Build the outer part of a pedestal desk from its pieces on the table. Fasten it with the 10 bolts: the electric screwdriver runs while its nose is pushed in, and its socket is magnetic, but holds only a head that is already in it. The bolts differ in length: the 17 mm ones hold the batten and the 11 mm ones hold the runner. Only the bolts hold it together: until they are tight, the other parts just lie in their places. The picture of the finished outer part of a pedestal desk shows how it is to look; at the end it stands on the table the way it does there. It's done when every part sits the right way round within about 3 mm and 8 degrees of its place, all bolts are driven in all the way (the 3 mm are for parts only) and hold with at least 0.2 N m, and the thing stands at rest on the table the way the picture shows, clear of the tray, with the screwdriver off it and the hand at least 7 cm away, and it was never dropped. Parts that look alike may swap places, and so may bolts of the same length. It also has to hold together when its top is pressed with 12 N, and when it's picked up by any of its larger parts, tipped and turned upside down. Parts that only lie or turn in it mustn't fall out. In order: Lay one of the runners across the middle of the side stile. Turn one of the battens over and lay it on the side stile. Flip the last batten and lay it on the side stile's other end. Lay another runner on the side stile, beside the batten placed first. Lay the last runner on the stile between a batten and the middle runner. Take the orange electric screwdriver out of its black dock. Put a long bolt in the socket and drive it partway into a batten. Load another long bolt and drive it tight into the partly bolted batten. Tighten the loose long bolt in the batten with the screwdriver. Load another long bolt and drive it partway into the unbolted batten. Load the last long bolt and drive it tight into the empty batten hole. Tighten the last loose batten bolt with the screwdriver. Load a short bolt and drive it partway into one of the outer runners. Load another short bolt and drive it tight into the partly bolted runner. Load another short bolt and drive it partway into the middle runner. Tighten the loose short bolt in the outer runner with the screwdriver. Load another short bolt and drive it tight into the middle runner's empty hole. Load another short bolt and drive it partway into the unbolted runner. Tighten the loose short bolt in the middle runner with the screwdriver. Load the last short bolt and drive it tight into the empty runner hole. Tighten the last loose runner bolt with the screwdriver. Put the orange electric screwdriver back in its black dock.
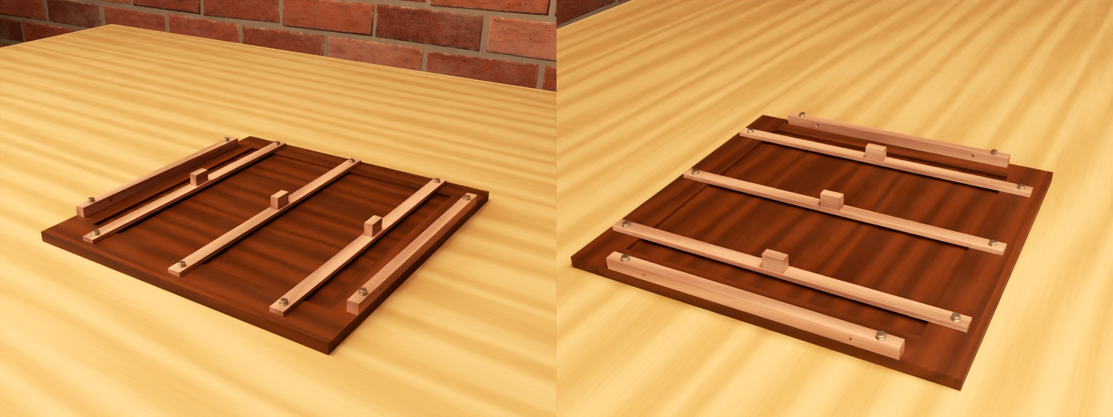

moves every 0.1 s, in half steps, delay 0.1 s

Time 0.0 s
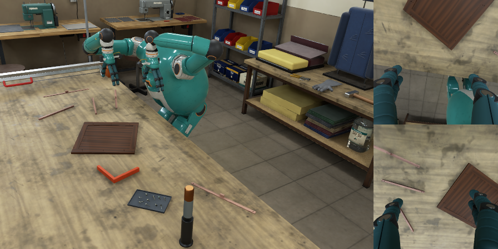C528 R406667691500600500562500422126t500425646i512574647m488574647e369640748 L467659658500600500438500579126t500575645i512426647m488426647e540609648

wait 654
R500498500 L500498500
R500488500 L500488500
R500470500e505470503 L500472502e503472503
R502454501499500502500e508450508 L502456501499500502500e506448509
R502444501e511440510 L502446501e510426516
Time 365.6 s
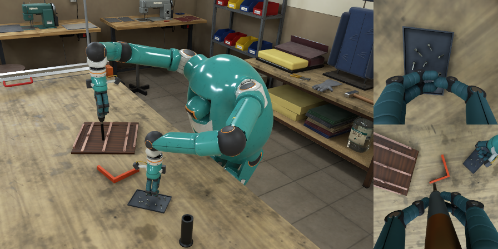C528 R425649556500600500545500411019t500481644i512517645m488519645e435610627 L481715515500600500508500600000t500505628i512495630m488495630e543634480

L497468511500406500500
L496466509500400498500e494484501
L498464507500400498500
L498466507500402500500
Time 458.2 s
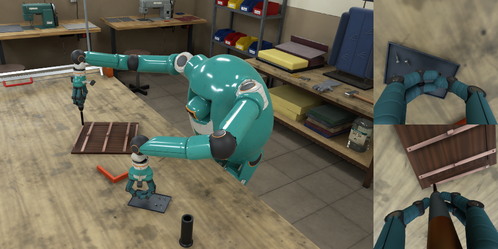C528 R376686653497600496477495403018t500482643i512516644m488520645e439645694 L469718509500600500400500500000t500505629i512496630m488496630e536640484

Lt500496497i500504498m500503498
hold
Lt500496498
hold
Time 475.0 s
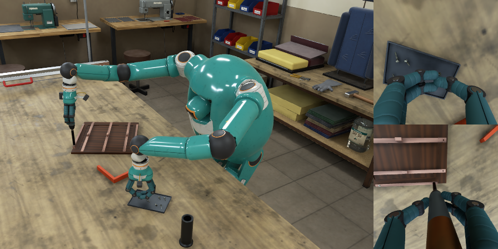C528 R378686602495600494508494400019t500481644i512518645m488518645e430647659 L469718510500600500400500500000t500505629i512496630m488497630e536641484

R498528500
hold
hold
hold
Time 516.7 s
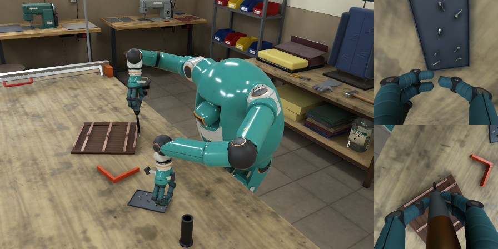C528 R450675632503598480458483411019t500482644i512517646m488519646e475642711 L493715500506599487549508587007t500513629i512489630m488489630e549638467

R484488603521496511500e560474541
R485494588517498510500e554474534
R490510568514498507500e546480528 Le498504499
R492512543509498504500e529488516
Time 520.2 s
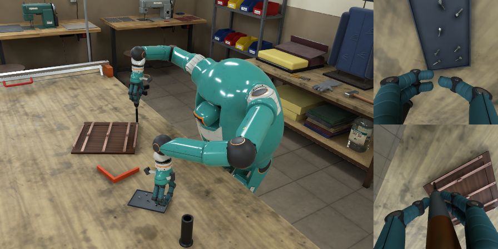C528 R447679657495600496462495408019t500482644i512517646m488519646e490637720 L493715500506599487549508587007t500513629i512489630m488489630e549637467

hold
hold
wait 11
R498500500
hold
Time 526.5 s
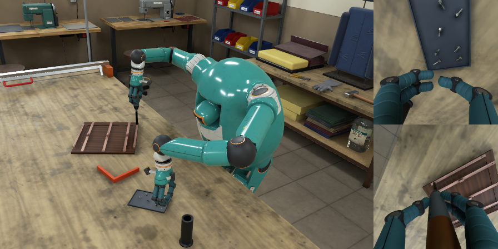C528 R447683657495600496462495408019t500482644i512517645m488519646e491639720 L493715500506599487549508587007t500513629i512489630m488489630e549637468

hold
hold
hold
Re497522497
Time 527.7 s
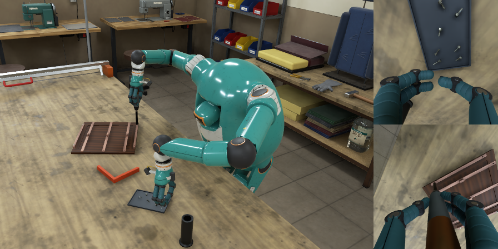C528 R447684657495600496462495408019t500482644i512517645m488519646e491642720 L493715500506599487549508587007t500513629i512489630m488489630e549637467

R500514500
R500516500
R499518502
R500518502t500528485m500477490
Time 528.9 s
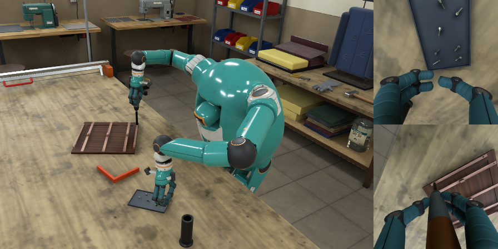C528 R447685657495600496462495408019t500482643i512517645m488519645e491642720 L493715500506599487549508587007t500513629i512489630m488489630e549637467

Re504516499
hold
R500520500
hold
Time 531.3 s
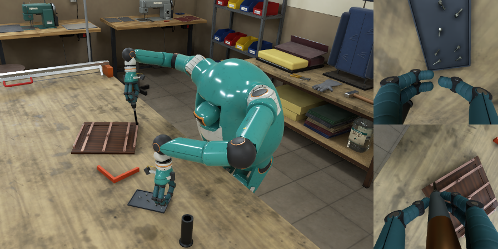C528 R441686667513593467459475412019t500482643i512517645m488519646e497649721 L493715500506599487549508587007t500513629i512489630m488489630e549637467

R490506517487500491500
R494494510e499486502
R497482505505500503500e502464508
R499476502516500508500
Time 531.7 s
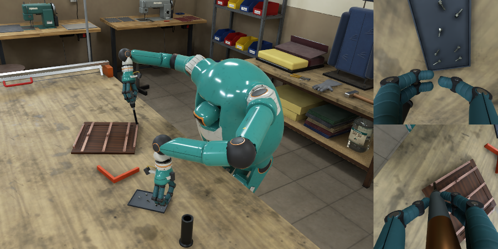C528 R439685670517591463458472414019t500482643i512517645m488519646e496646722 L493714500506599487549508587007t500513629i512489630m488489630e549637468

R501468498530500513500e493454504
R505458497544500518500 Le500506498
R503456497544500520500e481446499
R503470497534500514500
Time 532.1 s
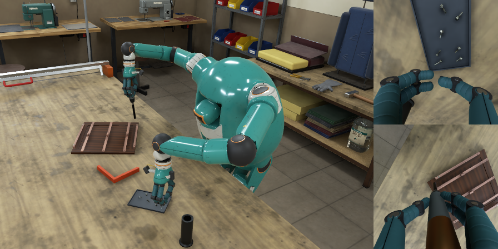C528 R440679670507599486460490409019t500482643i512517645m488519646e495639722 L493715500507599487549508587007t500513629i512489630m488489630e549636468

R499468496521500511500
hold
hold
hold
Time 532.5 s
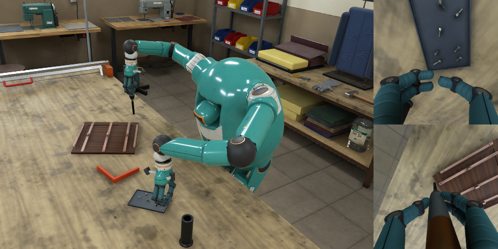C528 R439674670500600500460500408019t500482643i512517645m488519646e492632721 L493715500506599487549508587007t500513629i512489630m488489630e549637468

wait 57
Rt500527486
hold
hold
hold
hold
hold
hold
hold
hold
hold
hold
hold
hold
hold
hold
hold
hold
hold
hold
hold
hold
hold
hold
hold
hold
hold
hold
hold
hold
hold
hold
hold
hold
hold
hold
hold
hold
hold
hold
hold
hold
hold
hold
hold
hold
hold
hold
hold
hold
hold
hold
L498504500
L497510503
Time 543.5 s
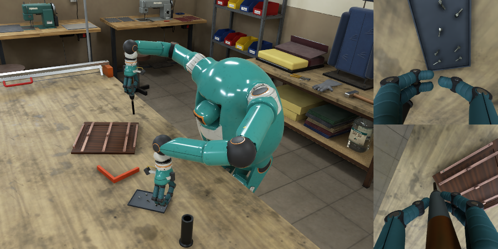C528 R439675670500600500460500408019t500482643i512517645m488519646e492633721 L493715500506599487549508587007t500513629i512489630m488489630e549637468

L495512503
L495512503
L495510503
L497510503
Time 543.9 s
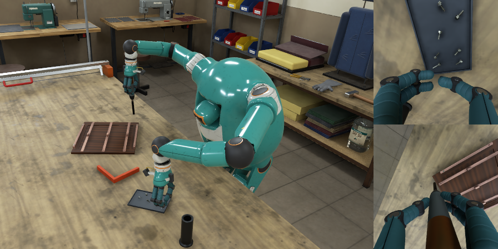C528 R439675670500600500460500408019t500482643i512517645m488519646e492633721 L492717501507599487549508587007t500513629i512489630m488489630e548639469

L497510503
L497510503
L494510501
L494510500
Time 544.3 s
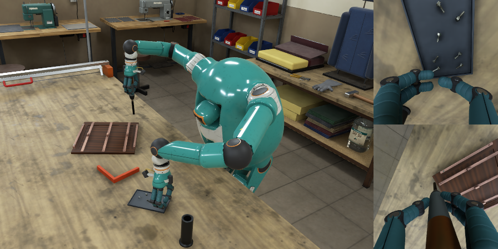C528 R439675670500600500460500408019t500482643i512517645m488519646e492633721 L491719501507599487549508587007t500513629i512489630m488489630e547640469

L496510499
L498510499
L500510500
L502510501
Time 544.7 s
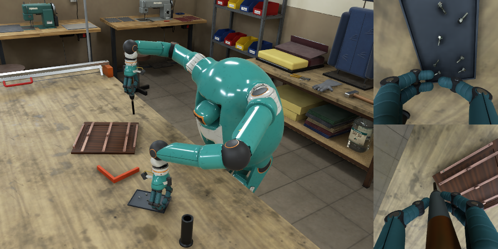C528 R439675670500600500460500408019t500482643i512517645m488519646e492633721 L490721501506599487549508587007t500513629i512489630m488489630e546641470

L502508501
L502506500
L500506500
L500508500
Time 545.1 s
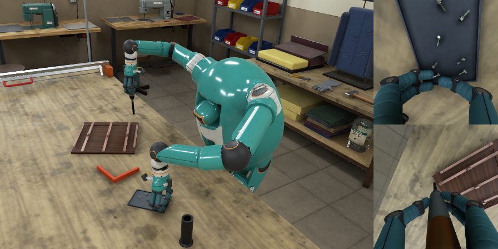C528 R439675670500600500460500408019t500482643i512517645m488519646e492633721 L490723501506599487549508587007t500513629i512489630m488489630e546642470

L500500500
Lm500499501
Lt500500501m500499502
hold
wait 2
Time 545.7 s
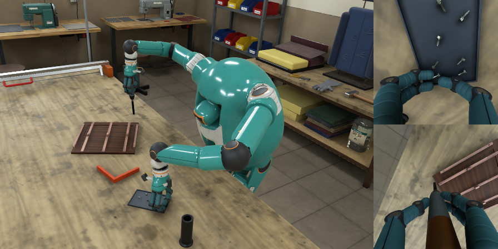C528 R439675670500600500460500408019t500482643i512517645m488519646e492633721 L490723501506599487549508587006t500512630i512489630m488489630e546642470

hold
Lt500498500i500501501m500501501
Lt500495500i500504501m500505501
Li500505500m500505500
Lt500495500i500505500m500505500
Lt500500499i500501499m500501499
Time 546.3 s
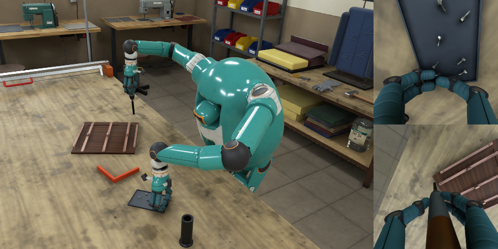C528 R439675670500600500460500408019t500482643i512517645m488519646e492633721 L490723501506599487549508587000t500508630i512493631m488494630e546642470

Lt500498498i500502499m500502499
Lt500496497i500504498m500503498
L500498500m500504499
L500494500m500503499
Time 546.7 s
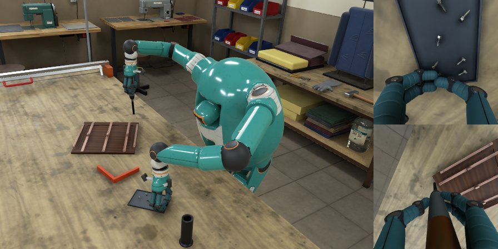C528 R439675670500600500460500408019t500482643i512517645m488519646e492633721 L490723501506599487549508587000t500506628i512495630m488496629e546642470

L499488502t500499500i500501500m500501500
L497482505
L491476515
L484476527m500501500
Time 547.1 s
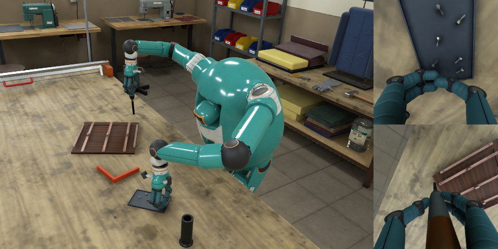C528 R440674670500600500460500408019t500482643i512517645m488519646e492633721 L489719503506599487549508587000t500505628i512496630m488496629e545640470

L485482524t500498499
hold
hold
hold
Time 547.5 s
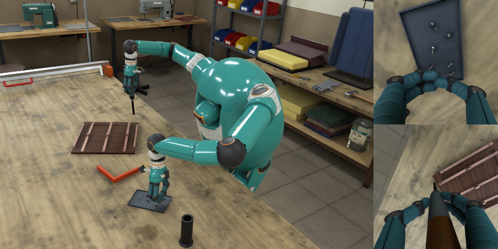C528 R440675670500600500460500408019t500482643i512517645m488519646e492633721 L487717506506599487549508587000t500505628i512496630m488496630e543640472

hold
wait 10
R500498494498498500500 L498500507504500501500
R503498481496494501500 L492498518513498503500
R506496459493488504500 L486496534530492505500m500502499
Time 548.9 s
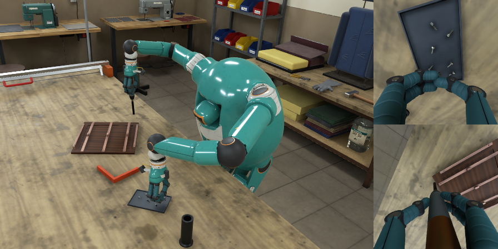C528 R440675670500600499461499408019t500482643i512517645m488519646e491633721 L487717506506599488549507587000t500505628i512496630m488496630e543640472

R508494434487484505500 L476494551548488509500
R514494414483478506500 L467492566561486514500
R517494403481476507500 L463488575568484518500
R520496400481474505500 L464488579570482524500
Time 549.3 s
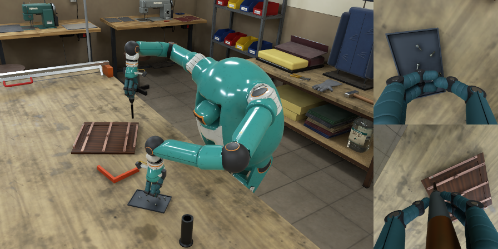C528 R441674656497599490472490404019t500482643i512517645m488519646e488632719 L482716518499598521543481588000t500505628i512496630m488496630e547645470

R518496401480474503500 L467494581569482528500
R514496400478474503500 L468496578568482532500
R512494398478474503500e459448469 L467494574562482534500
R511494396478474501500 L472494563549486529500
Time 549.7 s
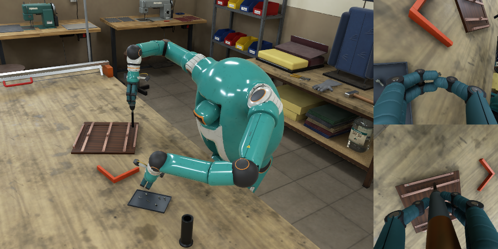C528 R445673634498597475492475403019t500482643i512517645m488519646e480627715 L473713537476573565539446575000t500505628i512496630m488496630e556660471

R511494396478474501500 L482498544532490521500
R512498398479474499500e462410439 L492504527520494514500
R514496400479476499500 Li500502499
R514498400477476498500e470408415
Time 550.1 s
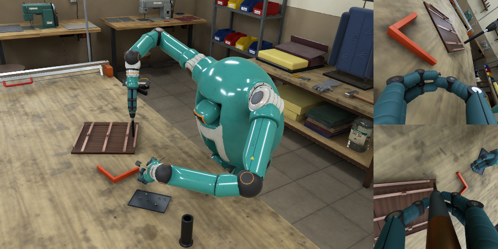C528 R449673608505591460513459409019t500482643i512517645m488519646e469602699 L469712547460547579544434562000t500505628i512496630m488496630e562674477

R512494400477474498500
R513496404478474495500 Lt500498499m500502499
R513496402478474495500 Lt500497498i500502499
R514500406481478497500e462510429 Lm500503499
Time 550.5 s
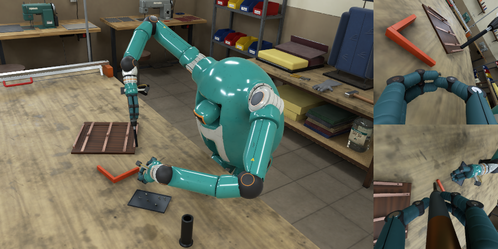C528 R453672586517584448528445421019t500482643i512517645m488519646e462591679 L469712547460547579544435562000t500505628i512496630m488496630e562674477

R514508416484482496500e460528440 Li500503499
R515516435489488497500 Lt500497498
R512522456 L498496500t500496498
R510528475498498499500
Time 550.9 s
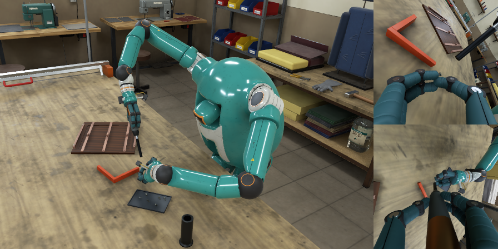C528 R456674571525578443535438430019t500482643i512517645m488519646e456594669 L468711547460547578544435562000t500505628i512497630m488497630e562674477

R509520485
R504512493 Lt500497499i500502499
R501504498
L500498500
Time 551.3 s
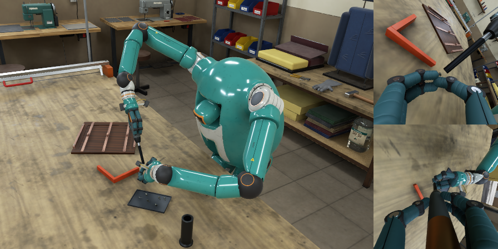C528 R458679567526578443535437431019t500482643i512517645m488519646e454596664 L468712547460547579544435562000t500505629i512496630m488497630e562674477

R500498500 Lm500502499
hold
Lt500498499
hold
hold
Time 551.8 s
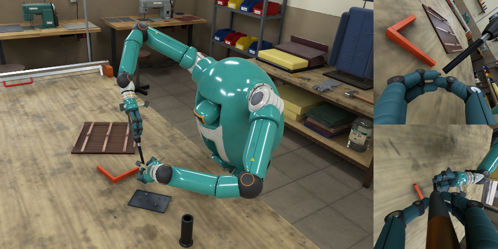C528 R458679567526578443535437431019t500482643i512517645m488519646e454596664 L468712547460547579544435562000t500504629i512496630m488497630e562674477

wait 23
R500500500
R500504500
R500506500
R500506498
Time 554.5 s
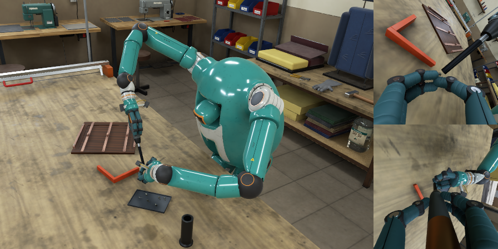C528 R458680567526578443535437431019t500482643i512517645m488519646e454596664 L468712547460547579544435562000t500504629i512496630m488497630e562674477

R501504498
R501504498
R502504500500502500500
R500502500501506498500e499504502
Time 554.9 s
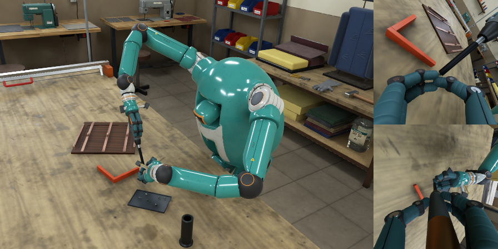C528 R458681566526578442535437430019t500482643i512517645m488519646e453597663 L468712547460547579544435562000t500504629i512496630m488497630e562674477

R500500500504512493500
R500500500507522486500e500502500
R501498498510530481500i500478490e500500498
R503498497513538476500
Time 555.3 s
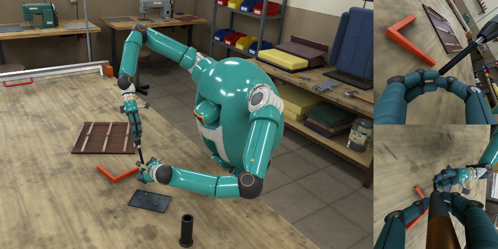C528 R458682566525578443517438423019t500482643i512517645m488519646e453597663 L469712547460547579544434562000t500504629i512496630m488497630e562674477

R505496497514540474500e502490493
R506504500514542472500
R503500503511538477500e502498501
R499498502505518488500
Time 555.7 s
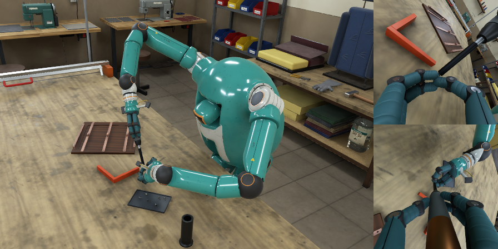C528 R459681566522579443485445418019t500482643i512517645m488519646e454595662 L469712547460547579544435562000t500504629i512496630m488497630e562674477

R497502503500496502500
R496496499491476515500
R498500499487464524500
R500500500488460528500
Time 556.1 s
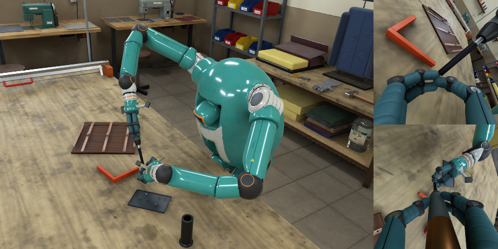C528 R458681566523579443493443418019t500482643i512517645m488519646e453597663 L468712547460547579544435562000t500504629i512496630m488497630e562674477

R500500500488460528500
R500500500486460526500
R500500502486458526500
R498500500486458526500
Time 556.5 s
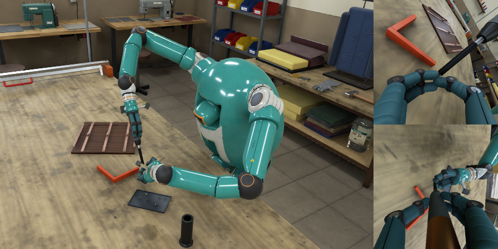C528 R458681566525578442530437428019t500482643i512517645m488519646e452601666 L468712547460547579544435562000t500504629i512496630m488497630e562674477

R498500499486460526500e498508500
R498500499488460526500
R498498499486460526500
R500504498486460526500e497504495
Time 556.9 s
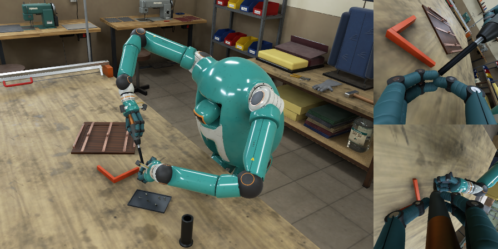C528 R458682566528577443565441452019t500482643i512517645m488519646e451604667 L469712547460547579544435561000t500504629i512496630m488497630e562674477

R500498498486460526500
R500496498486460528500e499500496 Lt500496497i500504498m500504498
R496494501486460528500 Lt500498499i500502499m500502499
R498500500486460526500e499502496
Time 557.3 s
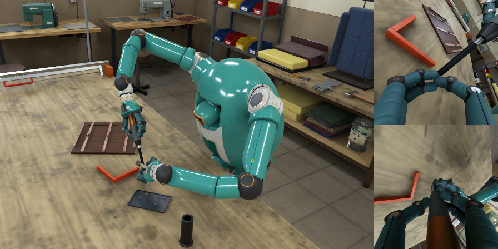C528 R457681566529577444586453481019t500482643i512517645m488519646e451604666 L468711547460547579544435562000t500504629i512496631m488497630e562674476

R498500500487464522500
R498498500493480512500
R500500500
Lt500497498i500503498m500503499
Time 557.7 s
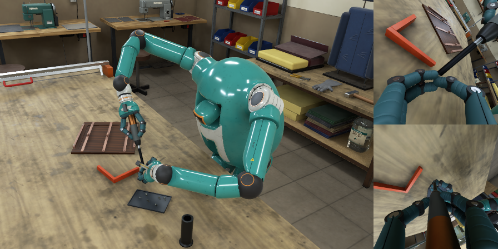C528 R457682566531577444592462499019t500482643i512517645m488519646e451605665 L468712547460547579544435562000t500505629i512496631m488497630e562674477

Lt500499499i500501499m500501499
hold
Lt500498499i500502499
Lm500503499
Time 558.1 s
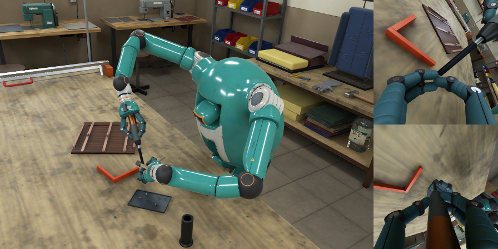C528 R457681566531577444592461499019t500482643i512517645m488519646e451605665 L468712547460547579544435562000t500505629i512496631m488496630e562674477

L502502500
L503504497
L503506495m500502499
L502508493
